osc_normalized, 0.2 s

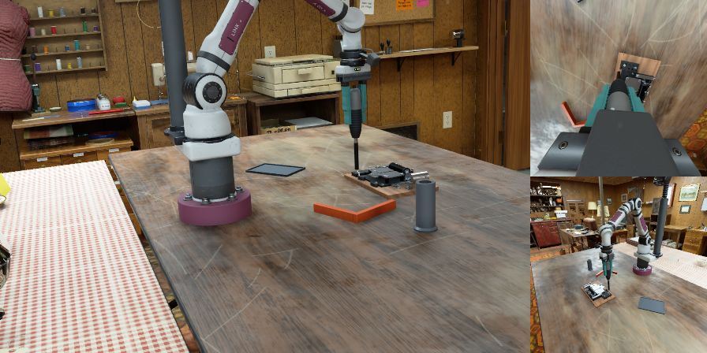R 405 77 169, 0 -2 -100, 99 11 0, 32. Camera -315 -1402 450, 29 92 -25, 95 -32 -7

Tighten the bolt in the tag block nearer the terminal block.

[0.007, 0.001, -0.022, 0.000, 0.000, 0.000, 0.99]
